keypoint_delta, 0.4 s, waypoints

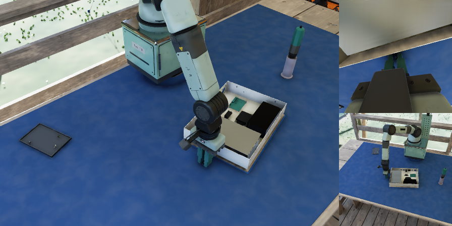R 109 814 670, 0 100 0, 75 0 -66, 13. Camera 830, 0 68 74, 100 0 0

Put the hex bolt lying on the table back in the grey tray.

R500502500503500497497500503
